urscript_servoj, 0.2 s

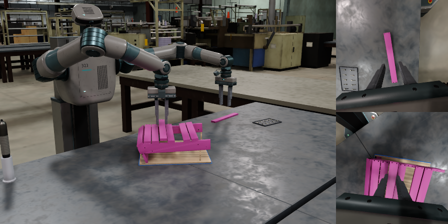R joints 111 -2 -113 94 -69 66 -54, 522 118 128, -1 0 -100, 63 78 0, 29. L joints 40 98 -50 89 96 -80 -93, 395 746 95, 1 0 -100, -100 -8 -1, 48. Torso joints 615. Base. Camera 1748 -940 582, -72 65 -24, 67 74 -1
servoj([1.9351, -0.0264, -1.9702, 1.6422, -1.1968, 1.1589, -0.9464]) # right
rq_move(197) # right
servoj([0.7014, 1.7062, -0.8753, 1.5494, 1.6773, -1.3962, -1.6157]) # left
rq_move(159) # left
set_torso([0.615])
set_base([0.000, 0.000, 0.0000])

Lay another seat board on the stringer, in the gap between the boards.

servoj([1.9332, -0.0276, -1.9727, 1.6440, -1.2013, 1.1564, -0.9453]) # right
rq_move(254) # right
servoj([0.7018, 1.7061, -0.8764, 1.5487, 1.6782, -1.3960, -1.6166]) # left
